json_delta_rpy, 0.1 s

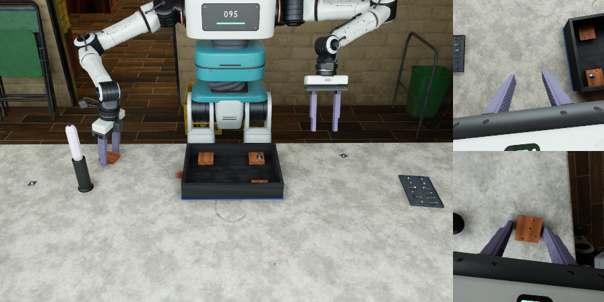R 417 -429 15, -6 -16 -98, -95 31 1, 68. L 460 300 151, 42 0 -91, 0 -100 0, 59. Base. Camera 1538 -31 781, -83 1 -56, 1 100 0

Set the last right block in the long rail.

{"right": {"position": {"x": -0.1, "y": 0.0, "z": 0.3}, "grip": 0.22}}
